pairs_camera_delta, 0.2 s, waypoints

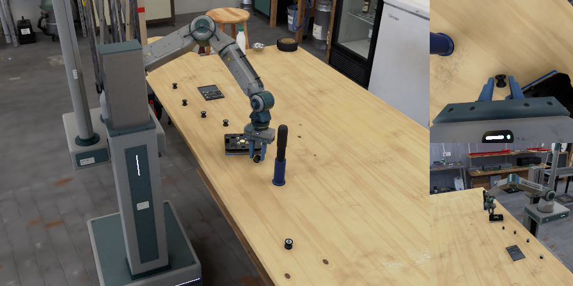R 162 51 1743, -4 90 44, -90 -23 38, 33. Base. Camera 1006, -1 -84 -54

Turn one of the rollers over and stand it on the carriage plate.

position x=+2 y=-1 z=+5 rotation rx=-15.4 ry=-4.0 rz=+6.7 | base forward=+0 left=+0 turn_left=+0.0
